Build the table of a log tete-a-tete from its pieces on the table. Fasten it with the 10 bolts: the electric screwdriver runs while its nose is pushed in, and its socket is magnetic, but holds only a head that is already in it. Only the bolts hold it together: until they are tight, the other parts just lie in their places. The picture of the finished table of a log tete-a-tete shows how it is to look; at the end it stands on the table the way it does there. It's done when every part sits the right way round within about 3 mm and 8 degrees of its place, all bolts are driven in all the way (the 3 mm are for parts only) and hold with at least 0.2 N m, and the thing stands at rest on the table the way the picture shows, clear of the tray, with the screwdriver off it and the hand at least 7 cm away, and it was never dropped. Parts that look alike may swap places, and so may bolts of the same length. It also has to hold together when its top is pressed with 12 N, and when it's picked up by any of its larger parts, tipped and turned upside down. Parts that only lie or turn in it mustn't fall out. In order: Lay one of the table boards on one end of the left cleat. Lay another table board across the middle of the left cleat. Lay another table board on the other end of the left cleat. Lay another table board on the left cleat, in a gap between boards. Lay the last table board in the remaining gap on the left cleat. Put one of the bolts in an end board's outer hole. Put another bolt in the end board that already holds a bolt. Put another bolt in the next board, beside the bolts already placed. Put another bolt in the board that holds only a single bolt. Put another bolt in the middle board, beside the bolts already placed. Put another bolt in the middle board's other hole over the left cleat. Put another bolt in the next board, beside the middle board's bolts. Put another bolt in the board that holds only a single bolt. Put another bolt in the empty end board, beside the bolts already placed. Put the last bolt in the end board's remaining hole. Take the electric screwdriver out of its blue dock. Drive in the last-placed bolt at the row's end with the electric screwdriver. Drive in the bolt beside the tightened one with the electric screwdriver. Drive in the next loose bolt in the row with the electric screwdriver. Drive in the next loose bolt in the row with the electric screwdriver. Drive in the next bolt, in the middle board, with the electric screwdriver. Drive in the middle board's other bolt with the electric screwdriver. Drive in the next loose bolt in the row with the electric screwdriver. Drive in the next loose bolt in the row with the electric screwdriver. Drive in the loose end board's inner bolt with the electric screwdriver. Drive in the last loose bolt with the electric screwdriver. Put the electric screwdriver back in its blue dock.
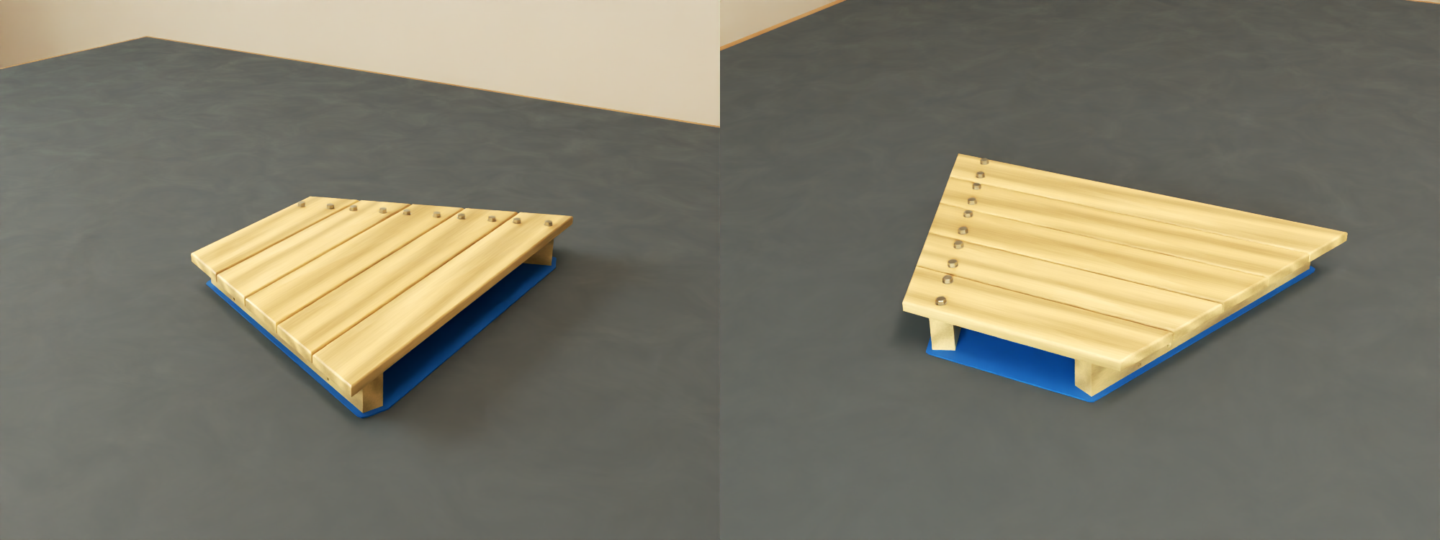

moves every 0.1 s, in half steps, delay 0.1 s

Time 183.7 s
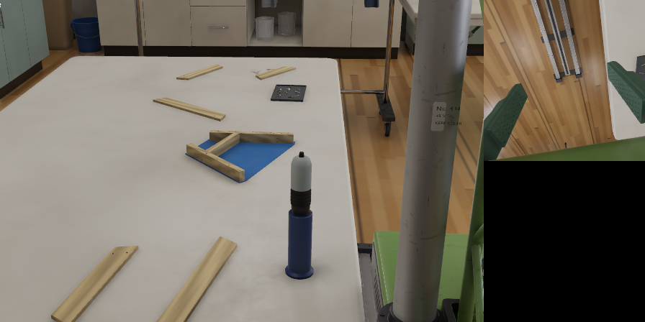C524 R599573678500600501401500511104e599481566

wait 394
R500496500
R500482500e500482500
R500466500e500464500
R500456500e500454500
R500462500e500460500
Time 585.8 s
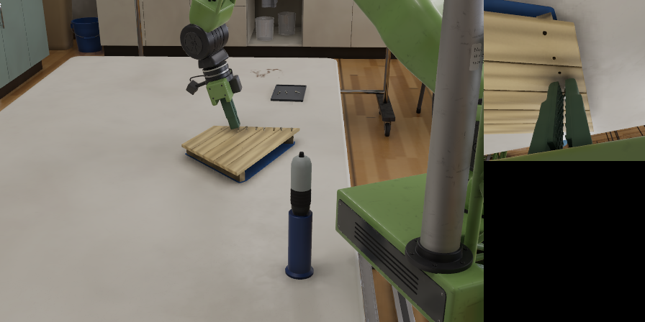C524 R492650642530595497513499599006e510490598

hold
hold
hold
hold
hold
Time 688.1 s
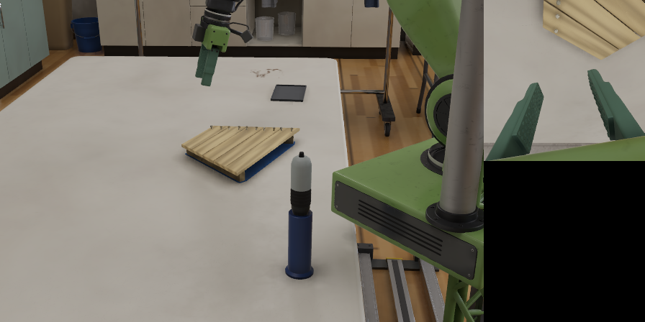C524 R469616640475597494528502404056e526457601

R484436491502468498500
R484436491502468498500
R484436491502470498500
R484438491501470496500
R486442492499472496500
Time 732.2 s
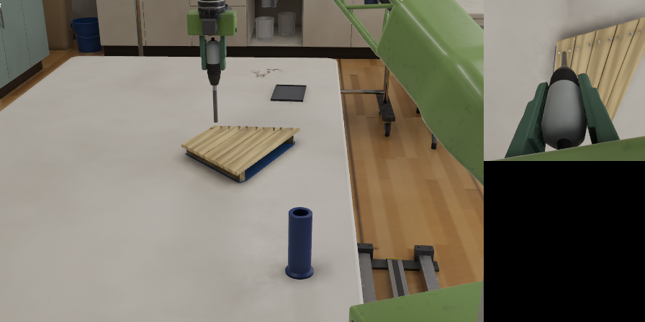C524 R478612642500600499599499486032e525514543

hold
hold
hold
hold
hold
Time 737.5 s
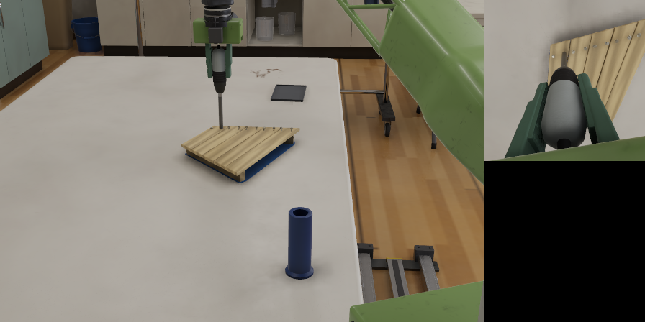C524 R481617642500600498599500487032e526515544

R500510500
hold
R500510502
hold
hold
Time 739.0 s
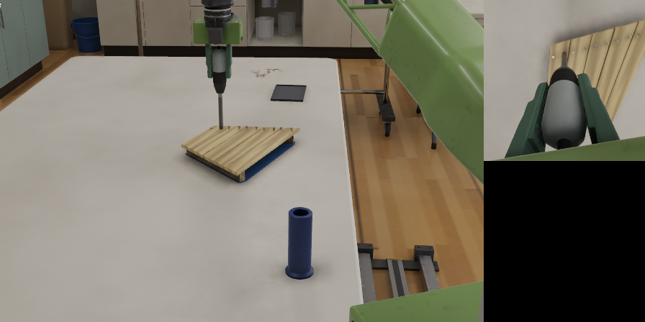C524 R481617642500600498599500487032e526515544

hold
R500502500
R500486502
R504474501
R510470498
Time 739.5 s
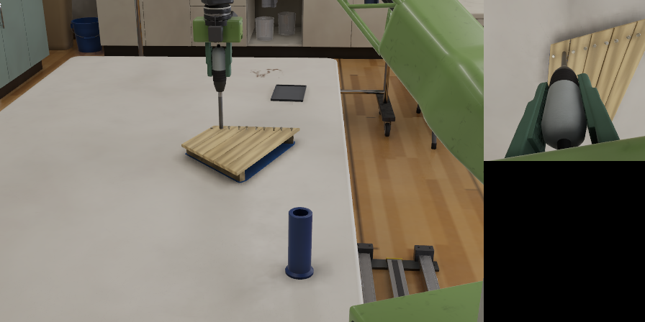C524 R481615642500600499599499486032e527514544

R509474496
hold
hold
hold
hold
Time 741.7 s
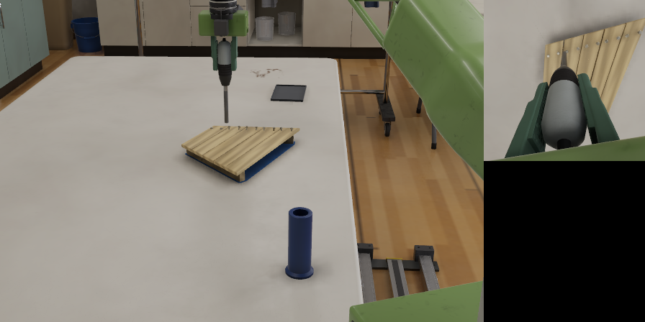C524 R486613641500600499599500486032e529510543

R504510499
R500510500
R500510500
R498510500
R498510500
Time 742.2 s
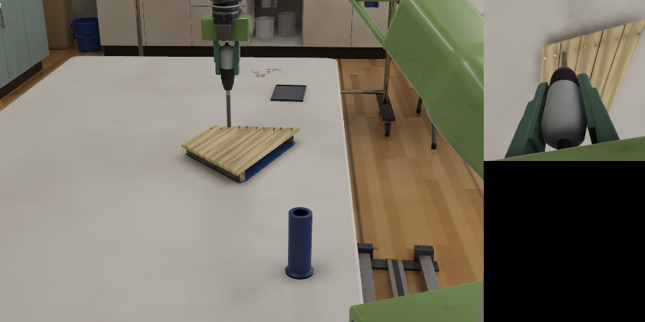C524 R486615641500600499599500486032e529510543

R498512500
R500512500
R500510500
hold
hold
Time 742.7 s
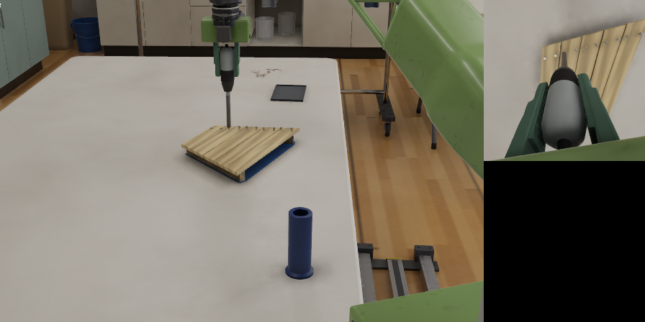C524 R486616641500600499599500486032e529511543

hold
R500510500
hold
hold
hold
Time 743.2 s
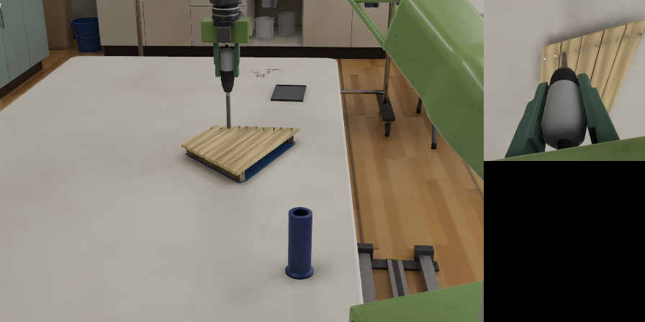C524 R486616641500600499599500486032e529511543

hold
hold
hold
R500510500
hold
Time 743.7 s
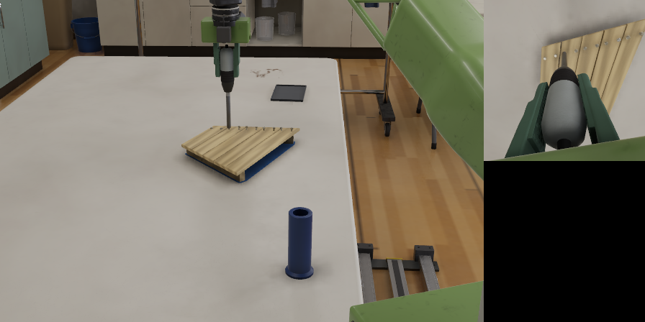C524 R486617641500600499599500486032e529511543

hold
hold
hold
R500510500
hold
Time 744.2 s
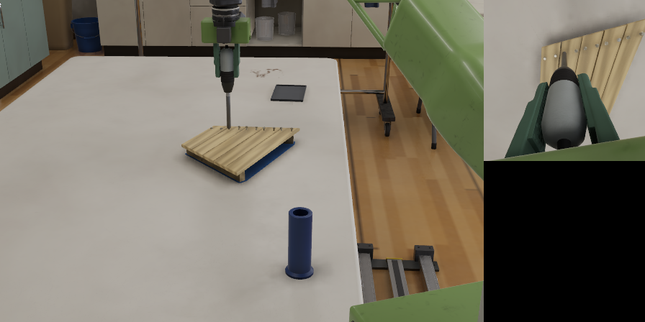C524 R486617641500600499599500486032e529511543

hold
hold
hold
hold
R500510500
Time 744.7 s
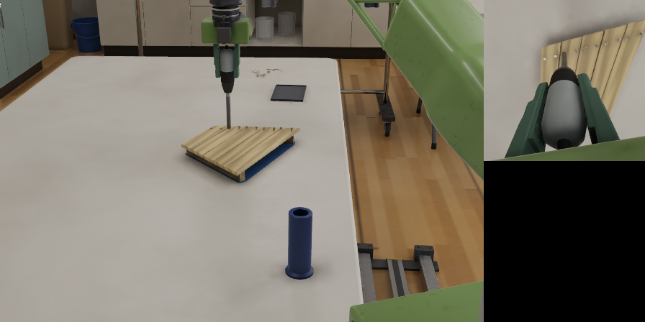C524 R486617641500600499599500486032e529511543

hold
hold
R500510500
hold
hold
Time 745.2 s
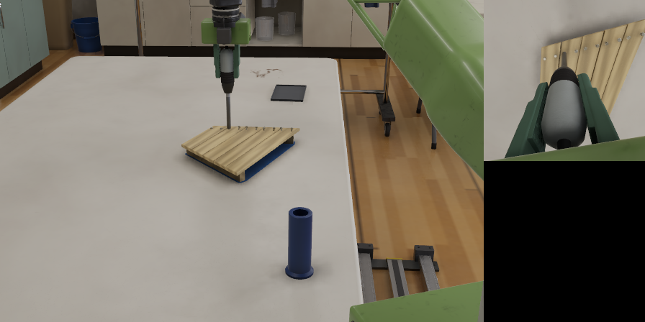C524 R486617641500600499599500486032e529511543

hold
hold
hold
R500510500
hold
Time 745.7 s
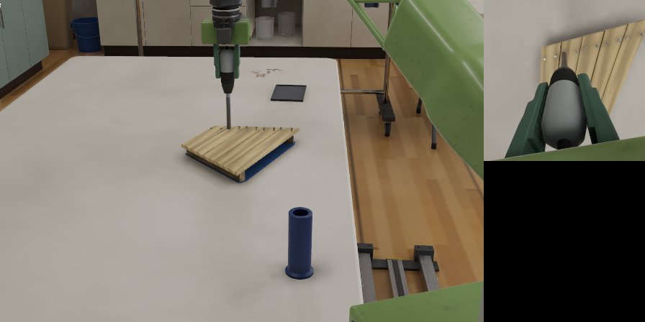C524 R486617641500600499599500486032e529511544

hold
hold
hold
hold
hold
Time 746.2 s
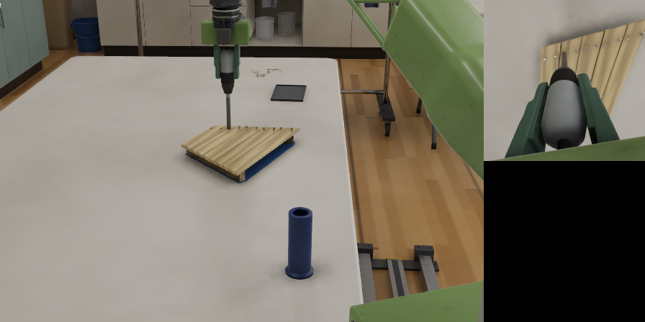C524 R486617641500600499599500486032e529511544

hold
hold
hold
hold
hold
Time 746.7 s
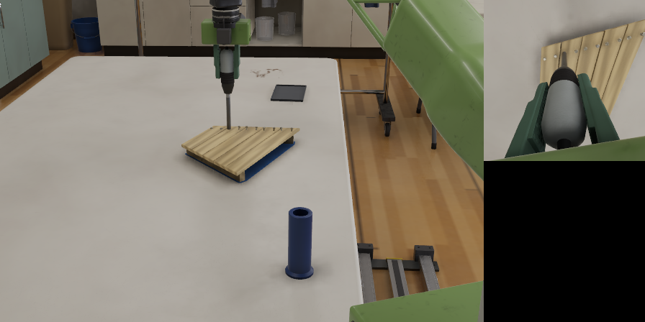C524 R486617641500600499599500487032e529511544

hold
hold
R500500500
R498482500
R504474499
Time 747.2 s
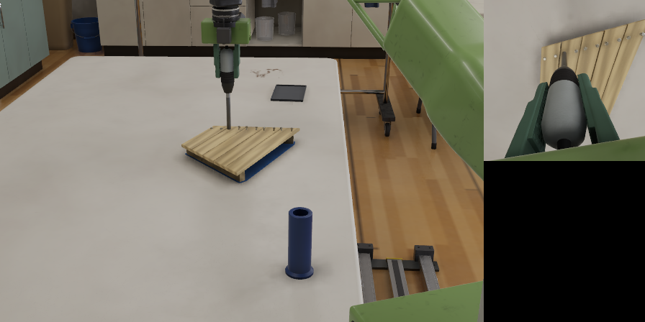C524 R486617641500600499599500487032e529511543

R516472499
R520480498
hold
R500496498
hold
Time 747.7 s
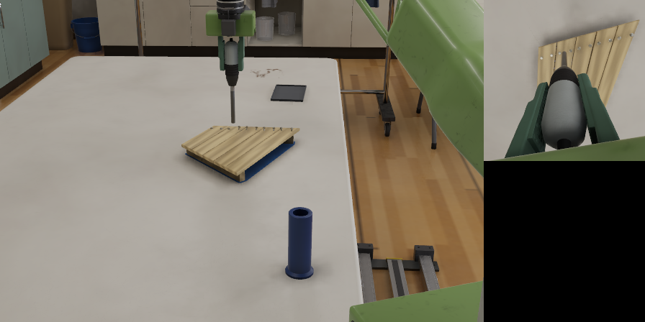C524 R489613641500600499599500486032e531508542

hold
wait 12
R502498500
R512500498
R522502498
R520504498
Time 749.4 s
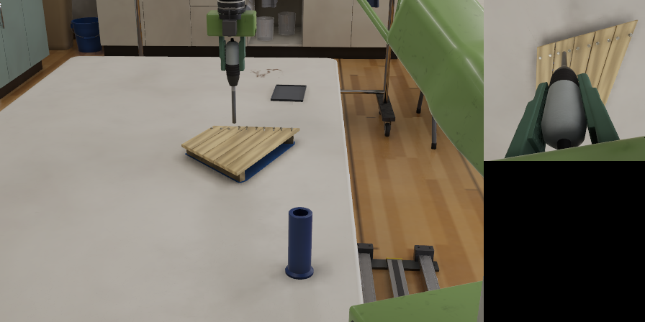C524 R491613641500600499599500487032e532507542

R512506498
R506508499
R504510501
R500512502
R498512500
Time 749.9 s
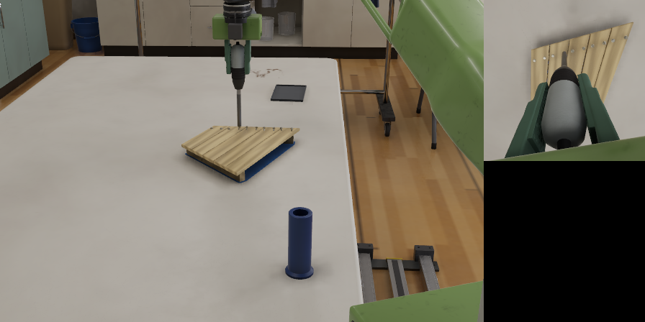C524 R492615641500600499599500486032e533507543

R500510500
R500514500
hold
hold
hold
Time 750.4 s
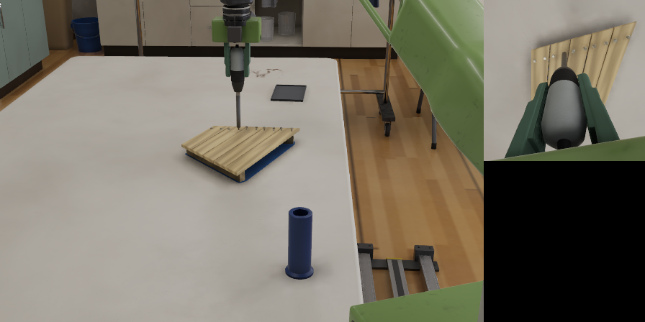C524 R492616641500600499599500486032e533508543

R500510500
hold
hold
hold
R500510500
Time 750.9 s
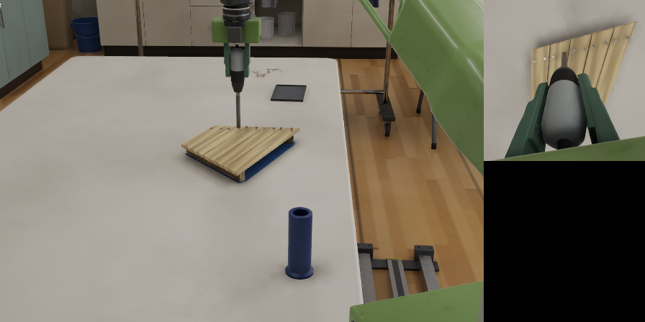C524 R492616641500600499599500486032e533508543

hold
hold
hold
hold
hold
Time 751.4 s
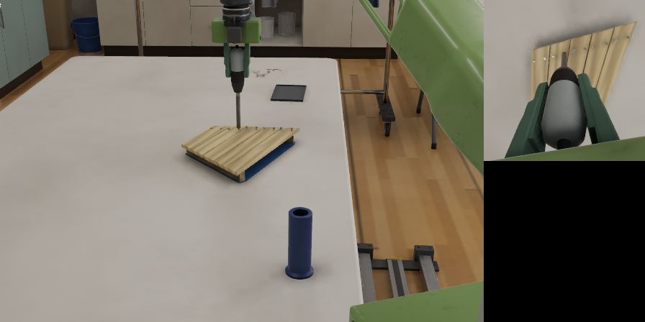C524 R492617641500600499599500487032e533508543

hold
hold
hold
hold
R500510500
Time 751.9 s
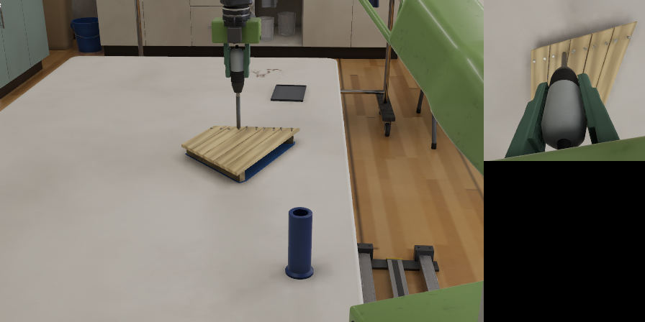C524 R492617641500600499599500487032e533508543

hold
hold
R502508500
hold
hold
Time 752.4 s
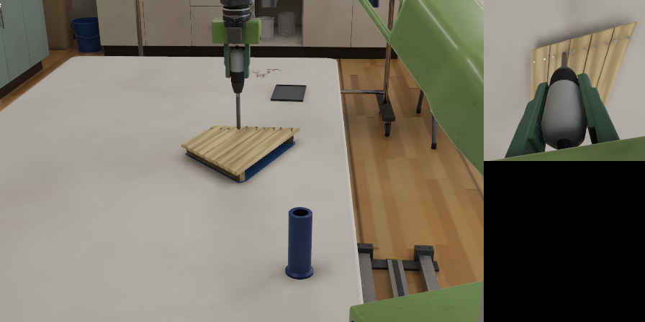C524 R492617641500600499599500487032e533508543

hold
R500510500
hold
hold
hold
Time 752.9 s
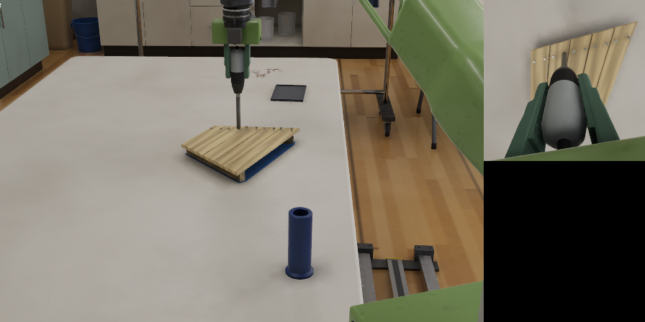C524 R492617641500600499599500487032e533508543

hold
hold
R500510500
hold
hold
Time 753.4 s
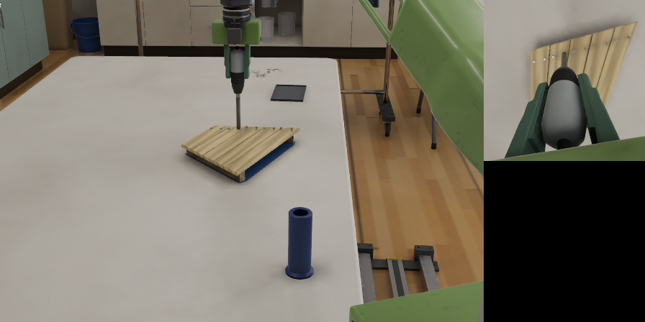C524 R492617641500600499599500486032e533508543

hold
hold
hold
hold
hold
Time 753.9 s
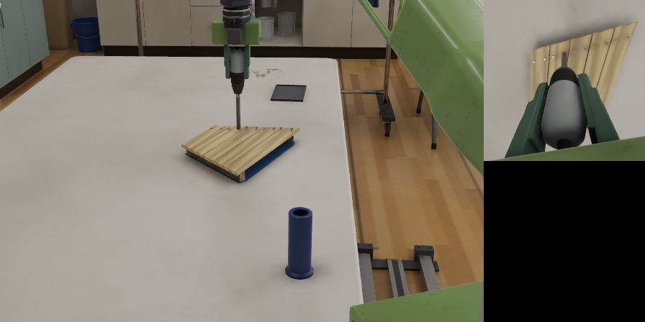C524 R492617641500600499599500487032e533508543

hold
hold
hold
R500508500
hold
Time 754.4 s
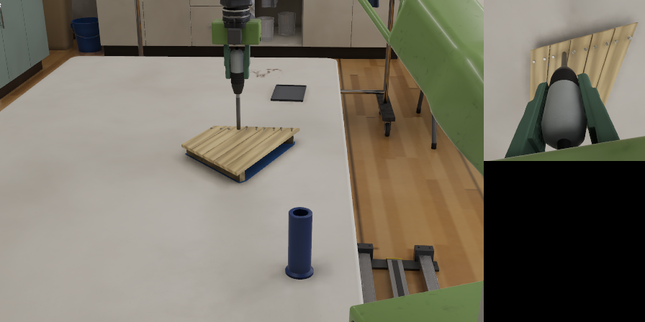C524 R492618641500600499599500487032e533508543

hold
hold
hold
hold
R500504500
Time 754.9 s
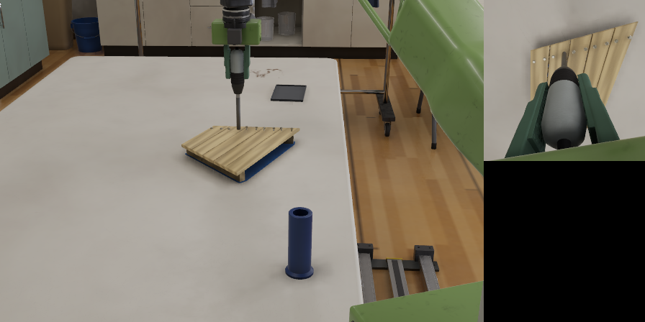C524 R492618641500600499599500487032e533508543

R500492500
R502478500
R506474501
R512472500
R508486501
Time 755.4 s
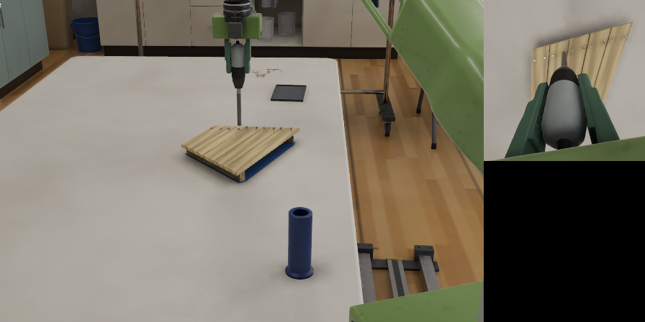C524 R493613641500600499599500486032e533507542

R502496500
hold
hold
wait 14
R504498499
R512498498
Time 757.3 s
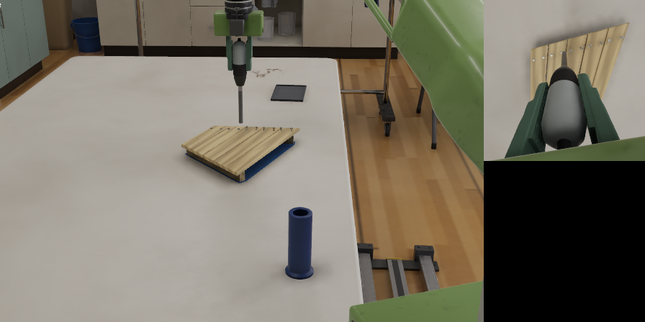C524 R494612641500600499599500486032e534506542

R520498497
R518502497
R510506498
R502510500
R500512500
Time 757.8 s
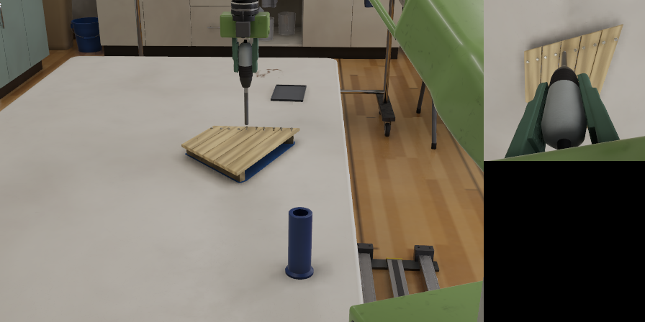C524 R497614640500600499599500486032e536504542

R500512500
R500510500
R500510500
R500512500
R500512500
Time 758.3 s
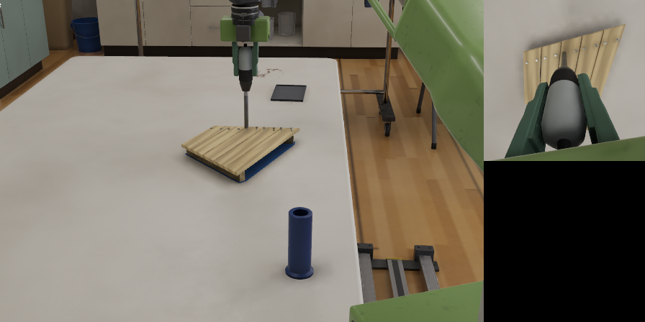C524 R497616640500600499599500486032e536505543

hold
hold
hold
hold
hold
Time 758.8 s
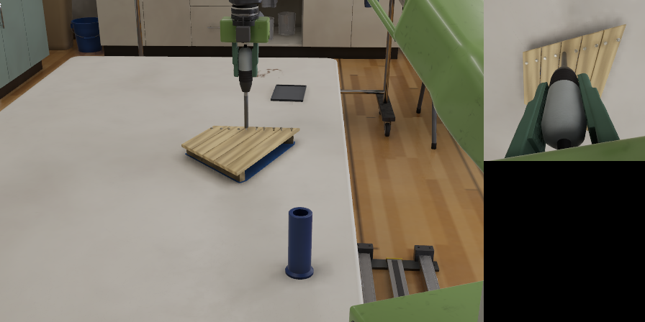C524 R497616640500600499599500486032e536506543

hold
R500510500
hold
hold
hold
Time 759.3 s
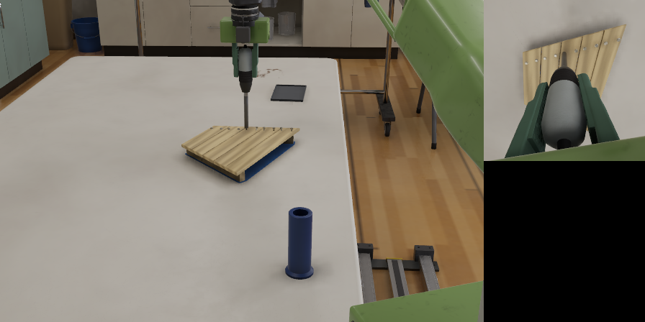C524 R497616640500600499599500487032e536506543

R500510500
hold
hold
hold
R500510502
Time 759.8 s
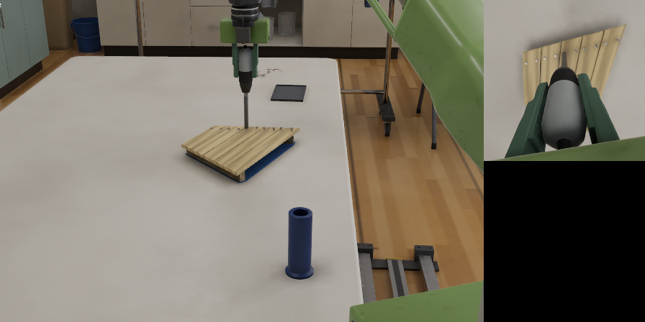C524 R497617640500600499599500487032e536506543

hold
R500510500
hold
hold
R500510500
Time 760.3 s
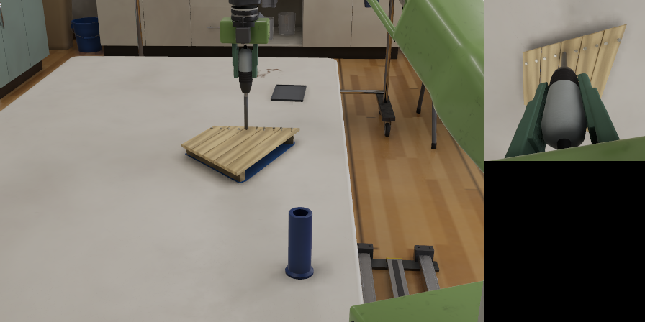C524 R497617640500600499599500487032e536506543

hold
hold
hold
hold
hold
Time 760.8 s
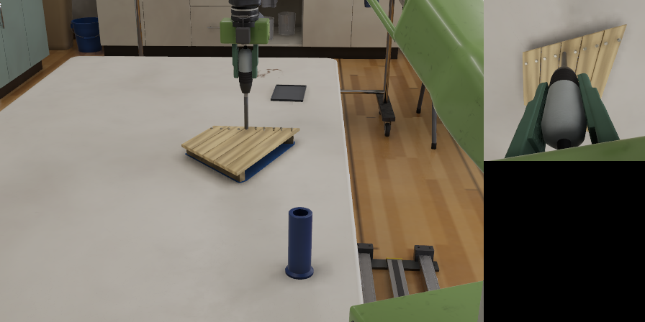C524 R497617640500600499599500487032e536506543

R500510500
hold
hold
R500510500
hold
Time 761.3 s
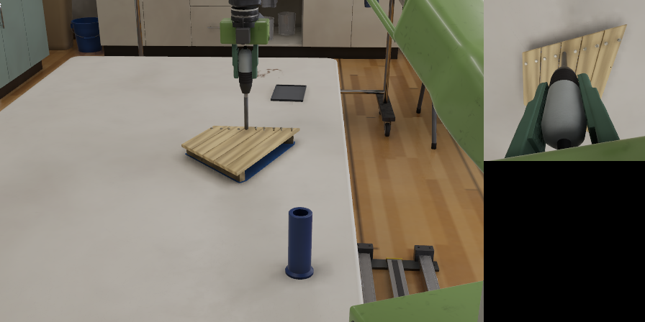C524 R497617640500600499599500487032e535506543

hold
hold
R500510500
hold
hold
